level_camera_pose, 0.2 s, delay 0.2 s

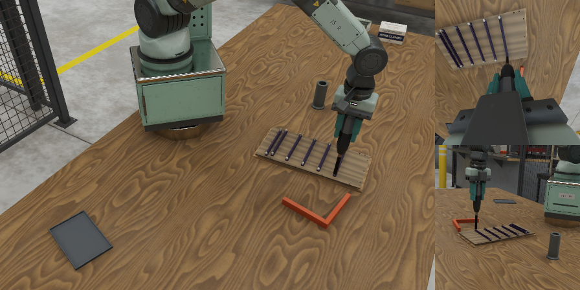R 336 642 809, 0 100 0, 89 0 -45, 31. Camera 809, 1 65 76, 100 -1 0
R584661452500600500589500455031

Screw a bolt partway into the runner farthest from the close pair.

R584661452500600500589500455000
